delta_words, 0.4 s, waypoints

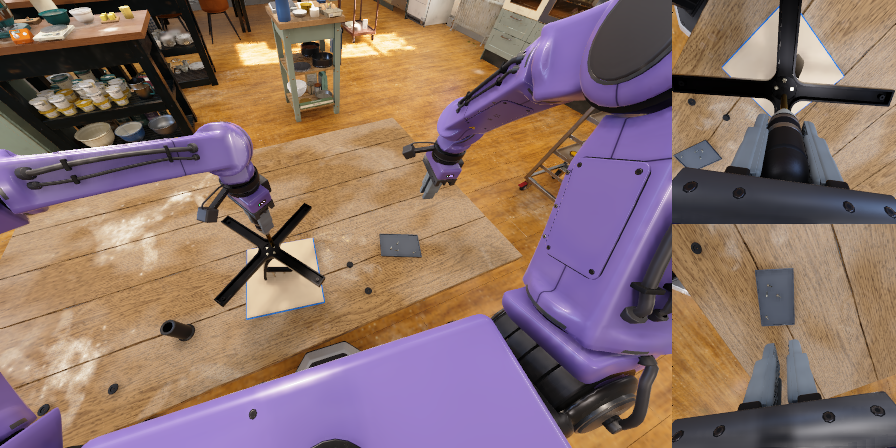R 256 470 427, -1 100 1, -10 -1 100, 13. L -179 440 305, 0 100 1, -77 0 64, 34. Base. Camera 752, 0 83 56, 100 0 0

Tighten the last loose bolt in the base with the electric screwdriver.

R away 1 L right 1 down 6 tipaway 0 close 10 B500500500
